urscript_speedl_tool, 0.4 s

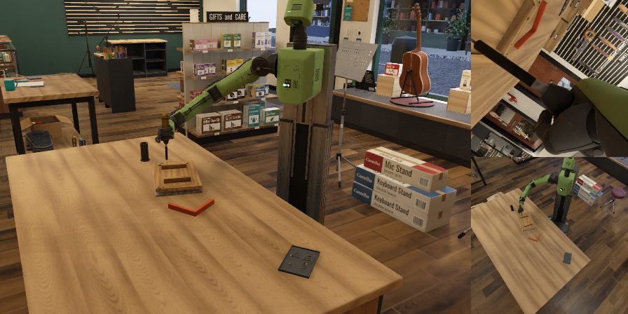R -364 553 1772, -76 3 -65, 65 3 -76, 0, tips 35 64 102, 20 38 67, 5 37 67, -10 34 61. Base. Camera 750, 0 34 94, 100 -1 0

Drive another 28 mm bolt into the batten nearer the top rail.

speedl(in_tool([0.019, -0.001, 0.001, 0.06, 0.00, 0.00]), a=5)
rq_move(255)
set_thumb([0.000, 0.000, 0.000])
set_index([0.000, 0.000, 0.000])
set_middle([0.000, 0.000, 0.000])
set_ring([0.000, 0.000, 0.000])
set_base([0.000, 0.000, 0.000])
